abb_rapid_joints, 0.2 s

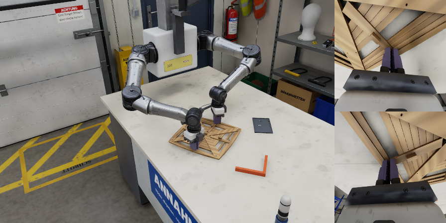R joints 72 37 -87 81 -103 80 35, 592 -226 26, 0 0 -100, -18 98 0, 5. L joints 88 15 -114 98 85 -67 -29, 472 14 27, 0 0 -100, -92 39 0, 5. Torso joints 258. Base. Camera 1524 -851 896, -77 40 -51, 49 87 -6
T_ROB_R: MoveAbsJ [72.4,36.5,-87.3,81.0,-102.9,80.2,35.0], vmax, fine, tool0;
T_ROB_R: g_MoveTo 5.0;
T_ROB_L: MoveAbsJ [88.2,15.3,-113.5,97.6,84.8,-66.5,-29.4], vmax, fine, tool0;
T_ROB_L: g_MoveTo 5.0;
Set_torso [258.4];
Set_base [0.0,0.0,0.0];

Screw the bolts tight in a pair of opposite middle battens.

T_ROB_R: MoveAbsJ [71.5,36.4,-86.4,80.8,-103.7,80.3,62.8], vmax, fine, tool0;
T_ROB_R: g_MoveTo 6.0;
T_ROB_L: MoveAbsJ [88.7,14.9,-114.8,97.4,85.1,-65.3,-57.2], vmax, fine, tool0;
T_ROB_L: g_MoveTo 6.0;
Set_torso [261.0];
